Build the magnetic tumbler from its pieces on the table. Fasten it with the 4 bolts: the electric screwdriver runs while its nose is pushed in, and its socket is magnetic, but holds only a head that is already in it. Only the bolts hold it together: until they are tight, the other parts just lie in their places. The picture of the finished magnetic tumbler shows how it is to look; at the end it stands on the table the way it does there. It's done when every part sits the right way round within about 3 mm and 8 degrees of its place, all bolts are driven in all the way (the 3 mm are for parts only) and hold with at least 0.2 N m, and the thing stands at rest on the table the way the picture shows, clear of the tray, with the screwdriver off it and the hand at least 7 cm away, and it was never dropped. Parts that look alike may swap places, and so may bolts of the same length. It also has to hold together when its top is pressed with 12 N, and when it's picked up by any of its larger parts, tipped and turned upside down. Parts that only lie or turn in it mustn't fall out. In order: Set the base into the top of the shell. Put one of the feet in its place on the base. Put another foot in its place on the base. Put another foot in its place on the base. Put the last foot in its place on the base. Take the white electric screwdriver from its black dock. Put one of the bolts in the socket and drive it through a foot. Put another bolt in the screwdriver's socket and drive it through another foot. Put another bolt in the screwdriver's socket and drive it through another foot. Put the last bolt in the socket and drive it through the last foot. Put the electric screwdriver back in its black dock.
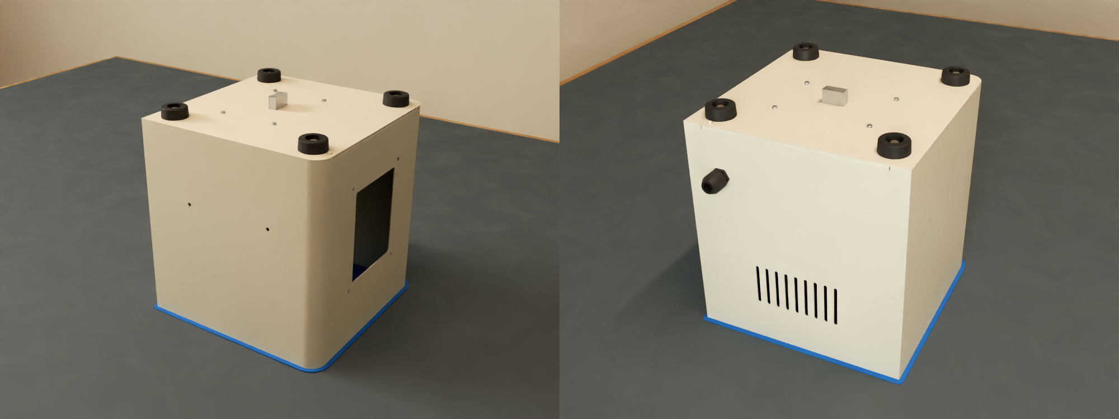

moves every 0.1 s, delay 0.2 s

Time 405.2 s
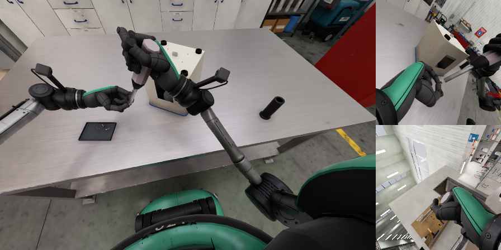C557 R470528308425454453470461587000t535560605i520536572m506536572r491532570l478530568e564599256 L456582319589529466467490406000t518459606i519447607m507456563r490457556l478458551e387562230

hold
hold
hold
Rt499511494
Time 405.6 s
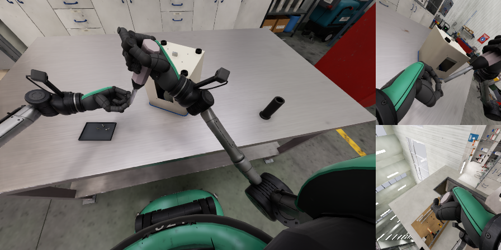C557 R470528308425454453470461587000t535560605i520536572m506536572r491532570l478530568e564599256 L457582319591529471472493404000t518459606i519447607m507456563r490457556l478458551e386562228

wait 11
Rt500512493
hold
hold
hold
hold
hold
Lt501495497i501505497
L501499500499500497500t501494497
Rt499512492 L501498500498500493500
L501498499497499491500i501506497
L502498499497499491500
Rm500505479 L502498499498499493500
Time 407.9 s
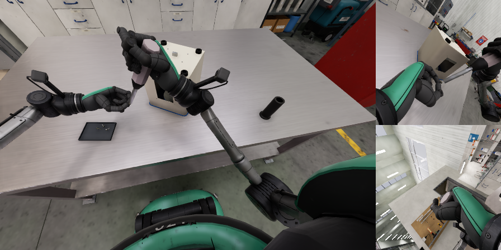C557 R470528308425454453470461587000t535560605i520536572m506536572r491532570l478530568e564599256 L457581319593522471472493404000t518459606i519447607m507456563r490457556l478458551e387564228

L502498499499500495500t501494496
hold
L501498500
Rt498511494i501507480
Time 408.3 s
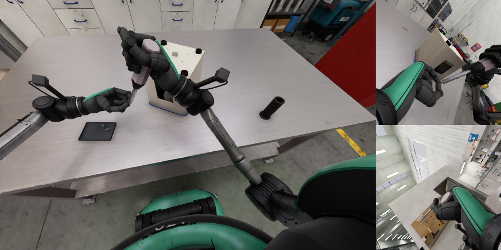C557 R470528308425454453470461587000t535561604i520536572m505536572r491532570l478530568e564599256 L458580319595512471472493404000t518459606i519447607m507456563r490457556l478458551e388566228

hold
L501499499
hold
hold
